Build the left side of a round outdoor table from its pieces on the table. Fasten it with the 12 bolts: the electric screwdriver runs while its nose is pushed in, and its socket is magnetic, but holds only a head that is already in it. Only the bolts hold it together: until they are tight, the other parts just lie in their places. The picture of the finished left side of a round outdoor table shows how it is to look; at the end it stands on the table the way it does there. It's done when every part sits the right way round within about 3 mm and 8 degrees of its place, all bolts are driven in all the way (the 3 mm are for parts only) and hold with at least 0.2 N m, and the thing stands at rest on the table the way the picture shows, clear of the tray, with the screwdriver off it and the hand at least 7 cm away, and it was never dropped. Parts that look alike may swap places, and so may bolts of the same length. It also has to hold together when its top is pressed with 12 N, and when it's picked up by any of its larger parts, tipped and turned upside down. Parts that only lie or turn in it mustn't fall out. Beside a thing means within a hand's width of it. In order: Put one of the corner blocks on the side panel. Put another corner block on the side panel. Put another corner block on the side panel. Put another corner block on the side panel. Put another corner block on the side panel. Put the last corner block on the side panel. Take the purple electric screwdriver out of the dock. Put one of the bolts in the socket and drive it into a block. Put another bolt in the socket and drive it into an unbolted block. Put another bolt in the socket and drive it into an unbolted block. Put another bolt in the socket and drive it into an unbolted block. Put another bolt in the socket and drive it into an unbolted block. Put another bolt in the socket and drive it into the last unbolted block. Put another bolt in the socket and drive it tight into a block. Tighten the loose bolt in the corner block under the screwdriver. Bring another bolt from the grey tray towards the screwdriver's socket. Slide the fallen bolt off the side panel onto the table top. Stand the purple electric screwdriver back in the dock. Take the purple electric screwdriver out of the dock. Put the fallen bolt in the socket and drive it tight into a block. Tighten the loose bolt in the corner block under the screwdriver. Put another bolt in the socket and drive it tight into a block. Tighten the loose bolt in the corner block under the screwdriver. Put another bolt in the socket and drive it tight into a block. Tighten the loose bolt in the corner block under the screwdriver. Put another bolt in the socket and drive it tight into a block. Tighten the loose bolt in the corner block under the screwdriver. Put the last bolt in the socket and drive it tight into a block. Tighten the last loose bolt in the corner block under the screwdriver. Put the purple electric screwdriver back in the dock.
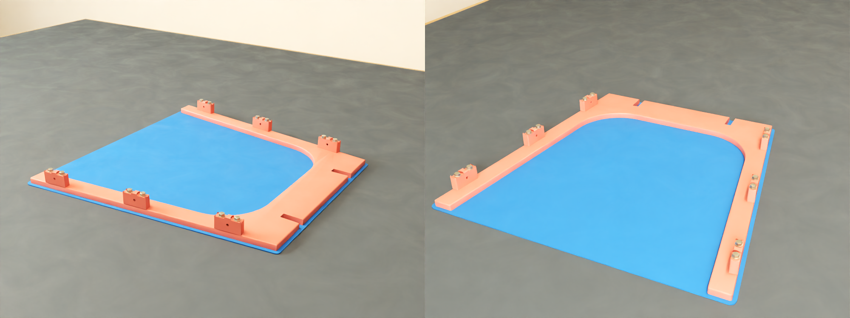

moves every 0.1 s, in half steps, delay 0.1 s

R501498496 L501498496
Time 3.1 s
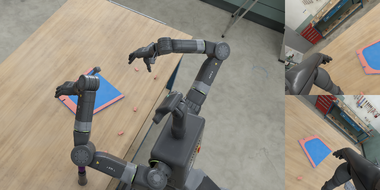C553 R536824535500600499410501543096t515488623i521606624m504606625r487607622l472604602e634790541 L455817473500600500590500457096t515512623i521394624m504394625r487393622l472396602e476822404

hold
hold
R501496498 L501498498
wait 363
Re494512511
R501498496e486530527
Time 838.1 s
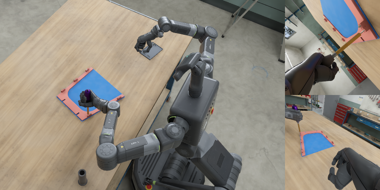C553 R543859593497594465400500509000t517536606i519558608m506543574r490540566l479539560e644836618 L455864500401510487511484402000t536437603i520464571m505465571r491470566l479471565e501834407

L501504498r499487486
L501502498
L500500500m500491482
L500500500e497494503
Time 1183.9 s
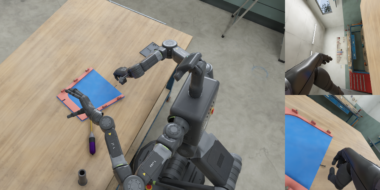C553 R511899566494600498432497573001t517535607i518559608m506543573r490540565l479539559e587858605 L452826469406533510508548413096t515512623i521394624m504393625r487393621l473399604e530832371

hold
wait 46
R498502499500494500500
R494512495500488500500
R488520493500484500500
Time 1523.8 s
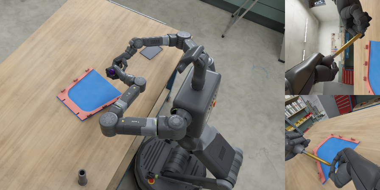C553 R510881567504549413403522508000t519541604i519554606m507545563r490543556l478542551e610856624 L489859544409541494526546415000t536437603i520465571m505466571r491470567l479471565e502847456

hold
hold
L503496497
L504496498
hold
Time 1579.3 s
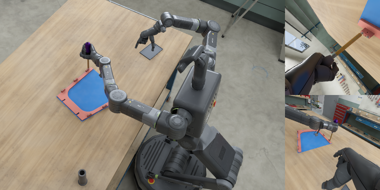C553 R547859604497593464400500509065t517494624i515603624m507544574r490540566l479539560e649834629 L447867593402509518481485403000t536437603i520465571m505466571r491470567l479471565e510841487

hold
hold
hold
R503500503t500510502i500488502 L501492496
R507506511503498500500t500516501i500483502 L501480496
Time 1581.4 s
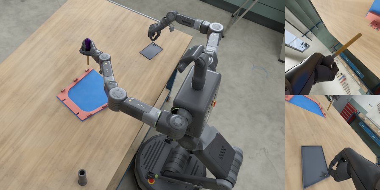C553 R567893660500600497401499488000t515540622i519549623m507544571r490540563l479539557e657836627 L447859593402509518481485403000t536437603i520465571m506466571r491470567l479471565e509835486

R506506508t503515494i502486493m500500497r500500497l501501498
R505502504t503513495i502488495m500500497l501501498
R502498501501500498500t501496503i499509503m500500505r500500505l500499504 Ll500490481
Lr498489486
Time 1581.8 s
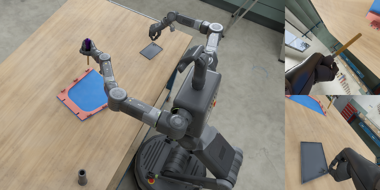C553 R568895662499600498401499487000t514540622i518549623m507544568r490540561l479540555e656836627 L447859593402509518481485403000t536437603i520465571m506466571r491470567l479471565e509835486

Rt500497502 Lm500490488
hold
hold
R501498498 Lr499489486
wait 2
Ll500490482
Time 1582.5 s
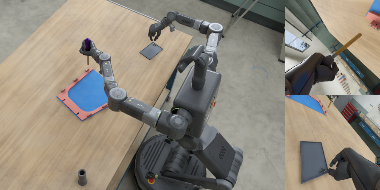C553 R568895662500600498401500487000t515537624i516558626m507544574r490540566l479539560e656836627 L447859593402509518481485403000t536437603i520465571m506466571r491470567l479471565e509835486

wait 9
Li502491486
hold
hold
hold
hold
Lm499491488
hold
hold
hold
Li501491486
hold
hold
hold
hold
R501498496t500506500i500494500
R501500493
R503504490i500493499
R503506490t500504499i501493498
R504506488t501509497i502490497m500500498r500500498l500500498 Lm500491487
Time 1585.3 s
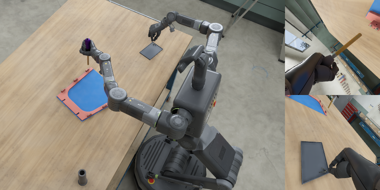C553 R568896662500600498401500487000t515541625i516554626m507544574r490540566l479539560e656836627 L447859593402509518481485403000t536437603i520465571m505466571r491470567l479471565e509835486

R504506488t501513495i502486495m500500497r500500497l500500497
R506506489m500500497l501500497
R505506491t501512496i502488496m500500497r500500497l501501497
R504506493t501511496m500500497r500500497
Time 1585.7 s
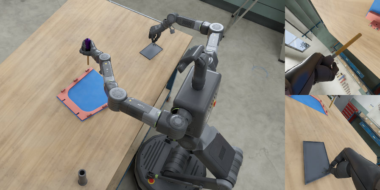C553 R568898660500600498401500487000t515542624i517551626m507544571r490540563l479539557e658836626 L447859593402509518481485403000t536437603i520465571m505466571r491470567l479471565e509835486

R501508496t502510497i502490497m500500497l500500498
R501508498t501506499i501496499m500500497r500501497l500500498
R501508498t501509498i501494498m500500499r499501499l499500500 Lr499489487
R503506497t501513496i501489496m500500499r499501499l500501499 Lm500490488
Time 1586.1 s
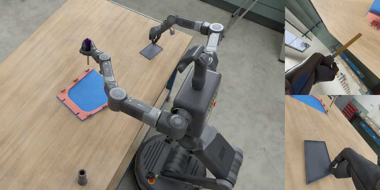C553 R569900659500600498401500487000t515541625i517551626m507544568r490540560l479540554e658836626 L447859593402509518481485403000t536437603i520465571m505466571r491470567l479471565e509835486

R503506497502500501500t501511497i501491497m500500499r500501499
R501504498t501509497r500501499
R501502498
R500500497i501492497m500500501r500500501l500500501
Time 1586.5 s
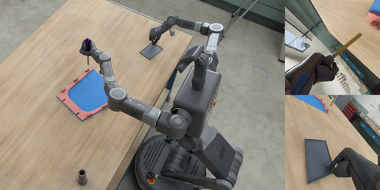C553 R569902659500600499401500487000t514542625i517552626m507544567r490542559l479541554e658836626 L447859593402509518481485403000t536437603i520465571m506466571r491470567l479471565e509835486

R501496498
Rt501507498i501493498
Rt501502499i500500501m500500503r500499502l501499502 Lr499489486
Rm500500504r500499504l501499503
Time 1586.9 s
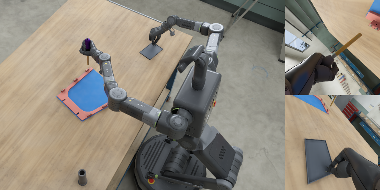C553 R569902659500600499401500487000t514541625i517550625m507544567r490542560l478541554e658836626 L447859593402509518481485403000t536437603i520465571m506466571r491470567l479471565e509835486

Rt502511496i502491497r500499503
R501496496t502515495i503486495m500500498r500501499l500500499
Ri502486495r500500497
R500496497500498500500t501513496r500500497
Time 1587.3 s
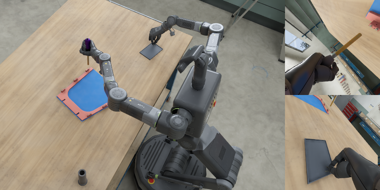C553 R569902660500600499401499487000t515542624i517552626m507544571r490540563l479540557e658836626 L447859593402509518481485403000t536437603i520465571m506466571r491470567l479471565e509835486

R498496496500486500500t501511496i500488495m500500497r500500497l500501498
R495496496500472500500t502511496i502489496m500500497l500501498
R495496496500462500500i502489496r500501498l500501498
R495498496500460500500t502512496i502487496m500501498r500501498l500501498
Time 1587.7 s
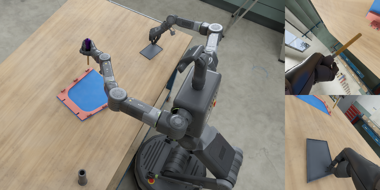C553 R569902659500600499402500479000t513542625i517552626m507544566r490541559l478540554e656837627 L447859593402509518481485403000t536437603i520465571m506466571r491470567l479471565e509835486

R497498495500460500500t502512496m500501498
R495498493500460500500t502510497i501489496r499501498
R495496493500460500500t502505499i501495499m500500501r499500500l501500501
R495496493500462500500t502502499i500500501m500499505r500499504l501499503
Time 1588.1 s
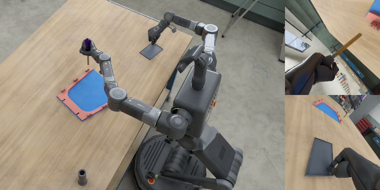C553 R568902659500600499412499452000t513541625i517550625m507545564r490542557l478541552e649841628 L447859593402509518481485403000t536437603i520465571m506466571r491470567l479471565e509835486

R497496495500462500500t502503499m500499507r500499506l501498505
R498498493500462500500t502510497i501493498m500499506r500499506l500498505
R498496490500462500500t502515495i502486495m499500500r500501500l500500501
R496496486501466498500t502514495m500500497r500500497l500500498
